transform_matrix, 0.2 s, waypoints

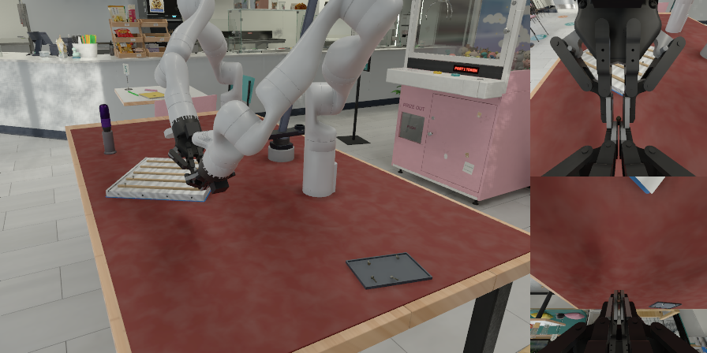R 433 326 125, 0 65 -76, -100 0 0, 12. L 433 360 107, 0 -77 -64, -100 0 0, 2. Camera 730 1251 489, -44 -82 -36, -88 47 0
right matrix: 0.002 -1.000 -0.003 0.433 -0.763 -0.003 0.646 0.326 -0.646 0.002 -0.763 0.125; gripper: 0.012
left matrix: 0.004 -1.000 0.002 0.433 -0.644 -0.004 -0.765 0.360 0.765 0.002 -0.644 0.107; gripper: 0.002

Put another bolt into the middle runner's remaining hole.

right matrix: 0.004 -1.000 0.000 0.433 -0.758 -0.003 0.652 0.327 -0.652 -0.003 -0.758 0.123; gripper: 0.000
left matrix: 0.004 -1.000 0.002 0.433 -0.643 -0.004 -0.765 0.360 0.765 0.002 -0.643 0.107; gripper: 0.000
